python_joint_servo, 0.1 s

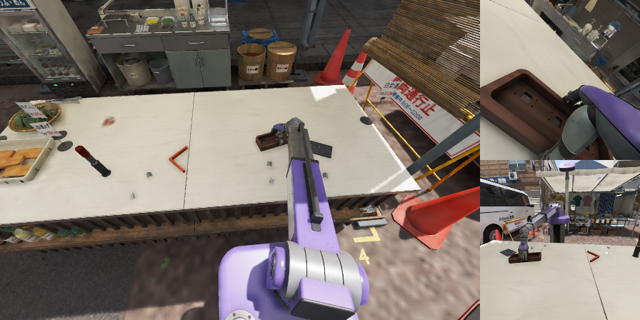R joints 16 74 225 28 -44 -47, 809 -136 788, 1 1 -100, 96 27 2, 93, tips 15 -8 122, 21 104 119, 4 101 123, -12 107 119, -28 94 102. Torso joints 683. Base. Head -5 54. Camera 29 164 1653, 59 -5 -81, -9 -100 0
arm.servo_j([0.272, 1.288, 0.225, 0.482, -0.760, -0.812])
arm.gripper.move(0.093)
arm.move_thumb(0.015, -0.008, 0.122)
arm.move_index(0.021, 0.104, 0.119)
arm.move_middle(0.004, 0.101, 0.123)
arm.move_ring(-0.012, 0.107, 0.119)
arm.move_little(-0.028, 0.094, 0.102)
torso.move(0.683)
base.move(0.000, 0.000, 0.000)
head.move(-0.088, 0.942)

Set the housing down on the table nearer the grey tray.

arm.servo_j([0.272, 1.287, 0.227, 0.470, -0.770, -0.802])
arm.gripper.move(0.084)
arm.move_thumb(0.016, -0.008, 0.122)
arm.move_index(0.021, 0.105, 0.119)
arm.move_middle(0.004, 0.102, 0.123)
arm.move_ring(-0.012, 0.105, 0.120)
arm.move_little(-0.028, 0.095, 0.102)
